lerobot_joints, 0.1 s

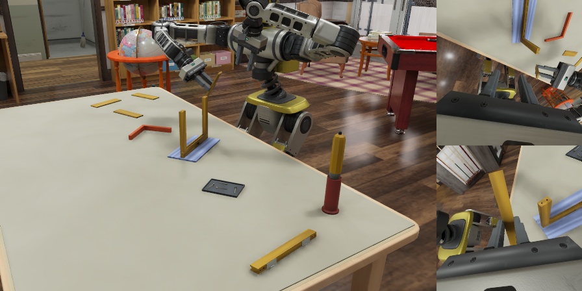R joints 97 54 -104 122 -43 46 -48, 308 -36 200, -27 77 -58, 96 16 -24, 21. L joints 114 60 -85 115 -51 93 -108, 333 173 323, -11 -34 -93, 18 -93 32, 40. Torso joints 359. Base. Camera 1366 1156 613, -63 -68 -39, -73 68 0
{"right_j1.pos": 96.5, "right_j2.pos": 53.8, "right_j3.pos": -104.1, "right_j4.pos": 122.3, "right_j5.pos": -42.8, "right_j6.pos": 46.2, "right_j7.pos": -48.5, "right_grip.pos": 19, "left_j1.pos": 114.1, "left_j2.pos": 59.7, "left_j3.pos": -84.9, "left_j4.pos": 114.9, "left_j5.pos": -51.2, "left_j6.pos": 93.3, "left_j7.pos": -108.0, "left_grip.pos": 36, "t1.pos": 358.8, "forward.pos": 0.0, "left.pos": 0.0, "turn_left.pos": 0.0}

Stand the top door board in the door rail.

{"right_j1.pos": 93.9, "right_j2.pos": 47.8, "right_j3.pos": -100.6, "right_j4.pos": 119.7, "right_j5.pos": -38.1, "right_j6.pos": 41.1, "right_j7.pos": -48.5, "right_grip.pos": 0, "left_j1.pos": 112.6, "left_j2.pos": 55.1, "left_j3.pos": -84.4, "left_j4.pos": 113.3, "left_j5.pos": -48.0, "left_j6.pos": 86.1, "left_j7.pos": -102.6, "left_grip.pos": 30, "t1.pos": 356.9, "forward.pos": -0.1, "left.pos": 0.0, "turn_left.pos": 0.0}
